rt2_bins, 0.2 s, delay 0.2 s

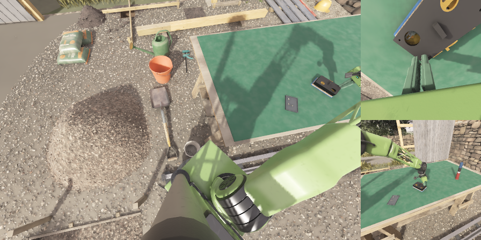R 1096 -152 42, 13 -8 -99, 53 85 0, 6. Base. Camera -21 235 713, 25 26 -93, 72 -69 0

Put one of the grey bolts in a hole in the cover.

0 128 128 125 128 128 128 255 128 128 128
